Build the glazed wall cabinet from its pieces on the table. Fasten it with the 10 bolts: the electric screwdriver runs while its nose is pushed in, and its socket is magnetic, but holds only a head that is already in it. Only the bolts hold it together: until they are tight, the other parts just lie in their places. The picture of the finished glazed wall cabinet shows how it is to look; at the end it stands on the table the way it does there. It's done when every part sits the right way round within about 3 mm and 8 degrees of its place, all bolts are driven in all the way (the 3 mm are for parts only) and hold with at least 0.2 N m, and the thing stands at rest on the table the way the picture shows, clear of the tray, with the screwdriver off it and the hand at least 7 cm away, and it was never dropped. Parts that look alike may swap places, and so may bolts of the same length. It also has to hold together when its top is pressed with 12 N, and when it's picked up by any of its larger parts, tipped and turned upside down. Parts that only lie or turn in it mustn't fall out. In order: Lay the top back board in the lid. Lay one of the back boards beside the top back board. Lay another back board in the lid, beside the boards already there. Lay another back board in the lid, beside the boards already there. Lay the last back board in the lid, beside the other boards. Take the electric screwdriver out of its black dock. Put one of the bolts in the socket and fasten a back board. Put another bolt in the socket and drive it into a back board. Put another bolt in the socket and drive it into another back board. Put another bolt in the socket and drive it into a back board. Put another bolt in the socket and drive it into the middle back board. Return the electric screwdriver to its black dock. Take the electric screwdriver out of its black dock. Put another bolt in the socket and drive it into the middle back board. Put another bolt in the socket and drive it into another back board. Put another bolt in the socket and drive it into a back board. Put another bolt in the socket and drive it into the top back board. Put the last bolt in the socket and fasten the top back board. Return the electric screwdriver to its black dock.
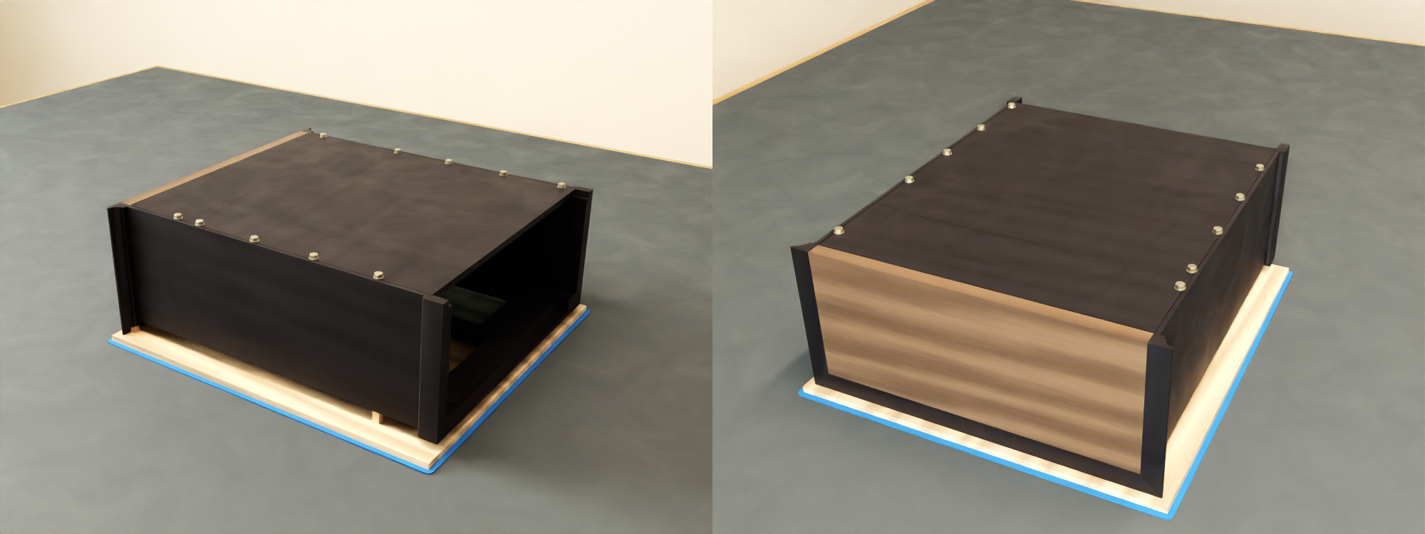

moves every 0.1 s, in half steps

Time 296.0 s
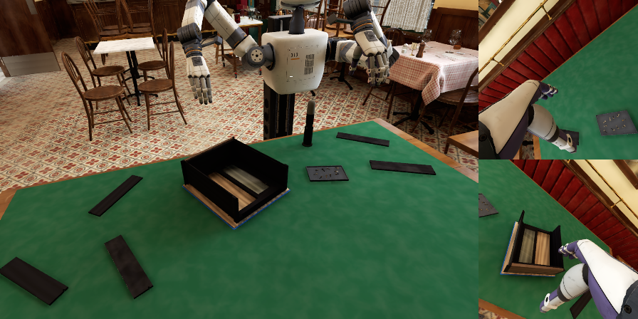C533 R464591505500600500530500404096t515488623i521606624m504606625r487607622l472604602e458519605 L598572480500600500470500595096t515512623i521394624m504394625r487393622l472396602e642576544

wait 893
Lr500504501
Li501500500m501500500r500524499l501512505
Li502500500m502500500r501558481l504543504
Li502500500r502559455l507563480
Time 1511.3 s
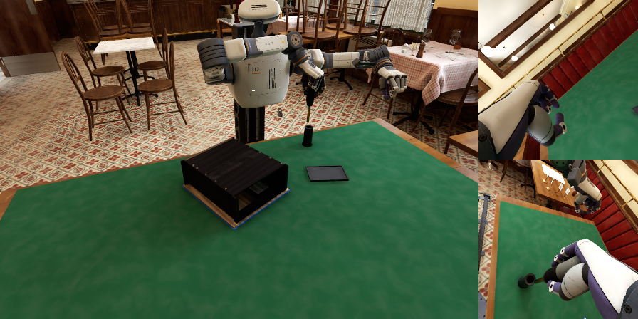C533 R572605535498600503595503469026t516523624i523562625m506565625r490543556l478542551e475556503 L637603502501586450498550586002t518465607i518440608m506457574r490459566l479461559e659596624

R519520514500474500500
R510528509500486500500
R503520505500494500500
R499508502
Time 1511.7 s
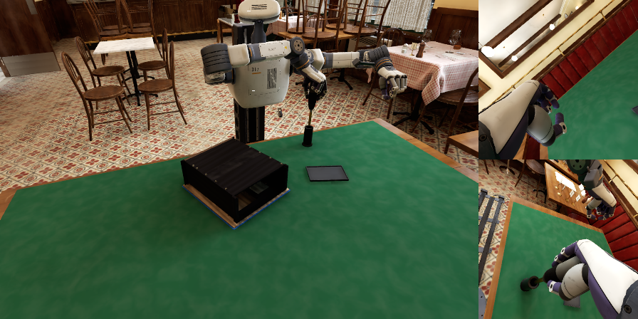C533 R574609537498600502598503478026t516523624i523562625m506564625r490543556l478542551e478559502 L637603502501586450498551586002t518465607i518440608m506457574r490459566l479461559e659596624

hold
hold
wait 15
R500504500
R500516500502500499500
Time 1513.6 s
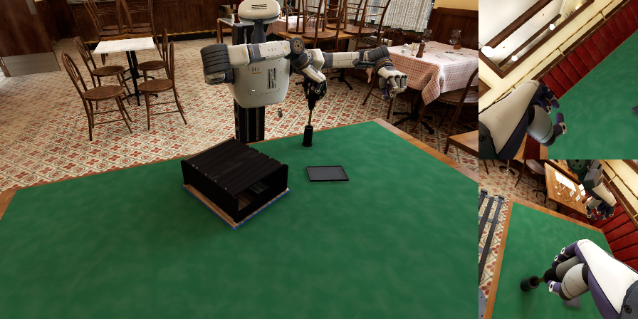C533 R574610537498600503597503478026t516523624i523562625m506564625r490543556l478542551e477560502 L637603502501586449498551586002t518465607i518440608m506457574r490459566l479461559e659596624

R501524498i499489496
R501528498
R500532500
R501540502
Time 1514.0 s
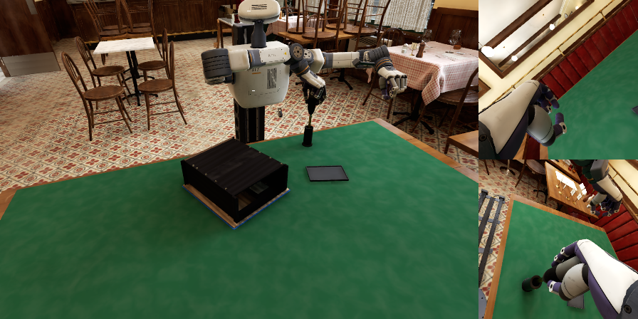C533 R574615537498600504598502478026t516523624i524562625m506565625r490543556l478542551e478563500 L637603502501586450498551586002t518465607i518440608m506457574r490459566l479461559e659596624

R501548502e506520494
R502556501
R500554500
R498546501
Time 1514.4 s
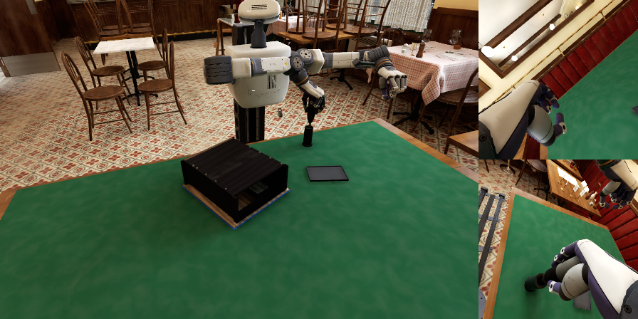C533 R575625537498600504597502478026t516523624i524562625m506565625r490543556l478542551e479568499 L638603502501586450498551586002t518465607i518440608m506457574r490459566l479461559e659596624

R498528501
R499512502
R500502500
hold
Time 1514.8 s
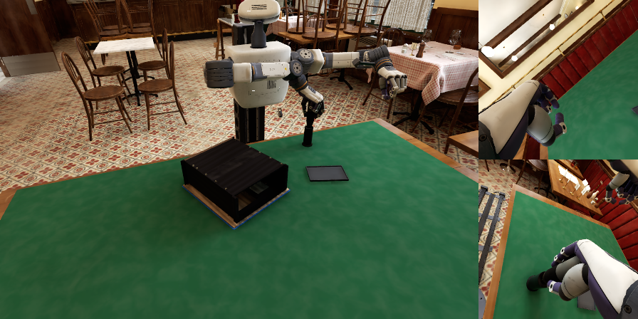C533 R575630537498600504598502478026t516523624i524562625m506565625r490543556l478542551e480571498 L638603502501586449498551586002t518465607i518440608m506457574r490459566l479461559e659596624

hold
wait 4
R500502500
R500508500
R498512499e500502500
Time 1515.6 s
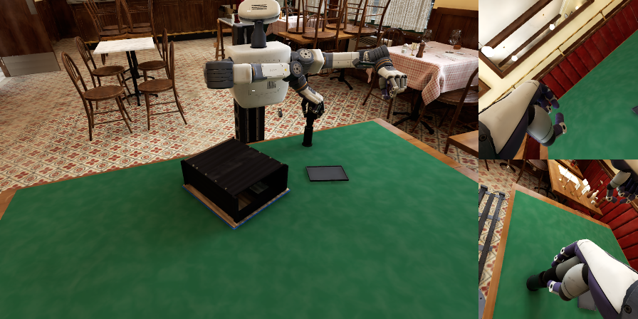C533 R574632537498600504597502478026t516523624i524562625m506565625r490543556l478542551e480571498 L637603502501586449498551586002t518465607i518440608m506457574r490459566l479461559e659596624

R498510499
R500508500
R500508500
R498510499
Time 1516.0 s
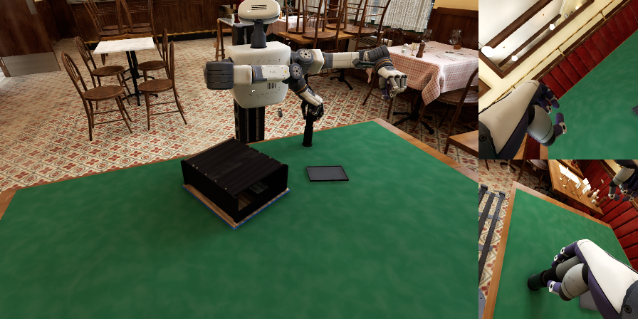C533 R574634537498600504598502478026t516523624i524562625m506564625r490543556l478542551e480572498 L637602503501586449498551586002t518465607i518440608m506457574r490459566l479461559e659596624

R500496500
hold
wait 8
R500500500t500513497i499494498m500493497
Rt500501500i500499500m500499500
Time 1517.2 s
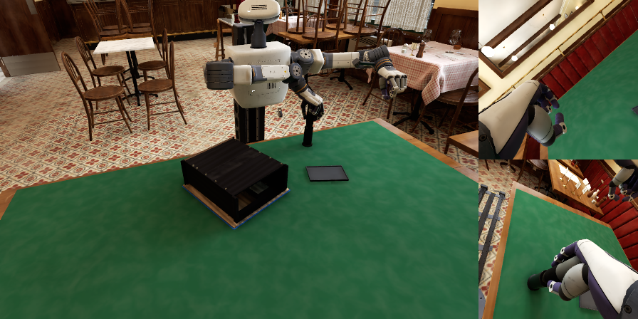C533 R574633537498600504597502478026t516522624i524562625m507565625r490543556l478542551e480572498 L637603502501586449498551586002t518465607i518440608m506457574r490459566l479461559e659596624

Rt500498500i500502500m500502500
Rt500497500i500504500m500504500
Rt500493500i500513500m500511500r500499502l500499501
Rt499492500i500513500m500510500r500499504l500499503
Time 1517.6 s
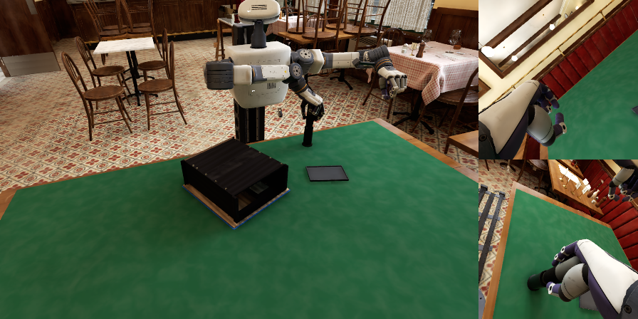C533 R574633537499600504598502478036t516518624i524568625m507570626r490542556l478541551e480572498 L637603503501586449498551586002t518465607i518440608m506457574r490459566l479461559e659596624

Rt499495500i500509500l500498506
Rt500502500r500499506
R500492500t500504500l500500502
R500476500r500499505l501500502
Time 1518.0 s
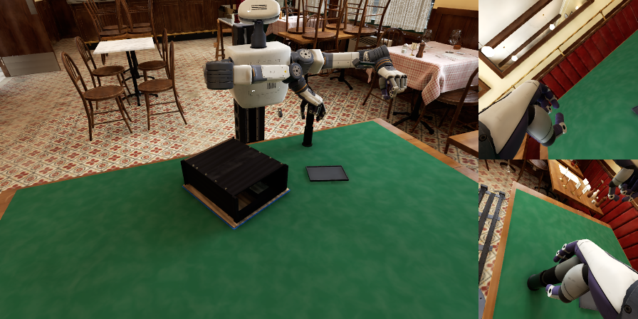C533 R574633537498600504598502478046t515516624i524576625m507577625r490541563l478540556e480572498 L637603502501586449498551586002t518465607i518440608m506457574r490459566l479461559e659596624

R501456498r500499503
R501440498r500500502
R501432498r500500501l500500502
R501428498
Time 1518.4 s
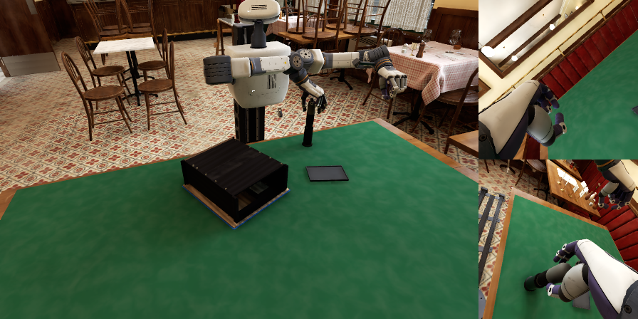C533 R574622536499600504598502478045t515517624i524576625m507577625r490540566l479539558e478566499 L637603502501586449498551586002t518465607i518440608m506457574r490459566l479461559e659596624

R501428498e492462512
R500430500
R500440500
R498452499
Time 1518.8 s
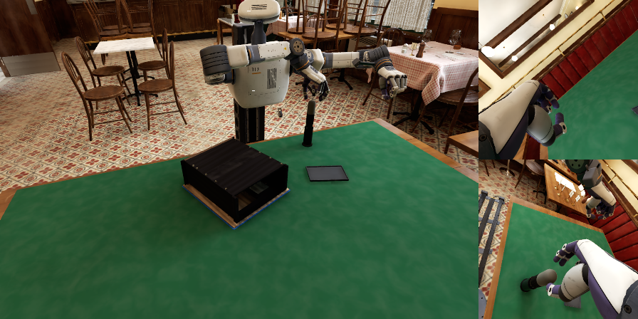C533 R574608536498600504598502478045t515517624i524576625m507577625r490540566l479539559e477560502 L637602503501586449498551586002t518465607i518440608m506457574r490459566l479461559e659596624

R499468498
R498486499
hold
hold
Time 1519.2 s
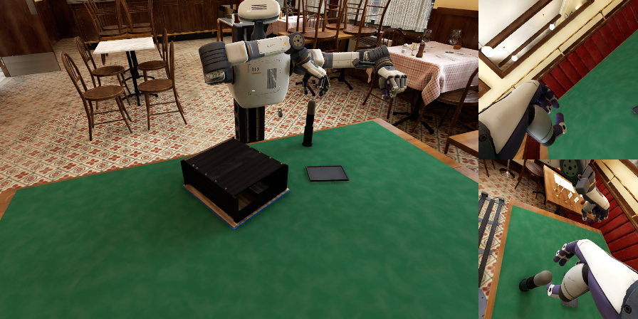C533 R574604536498600504598502478045t515517624i524576625m507577625r490540566l479539559e476558502 L637603503501586449498551586002t518465607i518440608m506457574r490459566l479461559e659596624

hold
hold
hold
hold
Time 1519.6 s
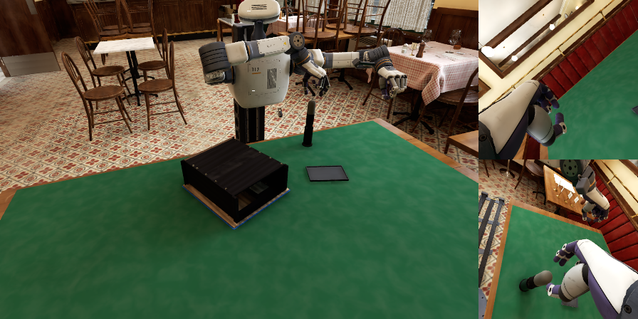C533 R574604536498600504598502478045t515517624i524576625m507577625r490540566l479539559e476558502 L637603503501586449498551586002t518465607i518440608m506457574r490459566l479461559e659596624

hold
hold
hold
hold
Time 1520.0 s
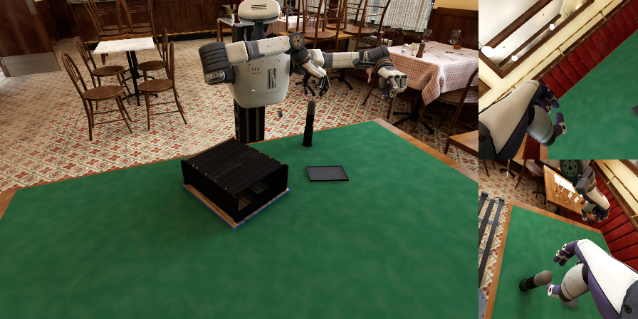C533 R574604536498600504598502478045t515517624i524576625m507577625r490540566l479539559e476558502 L637603503501586449498551586002t518465607i518440608m506457574r490459566l479461559e659596624

done
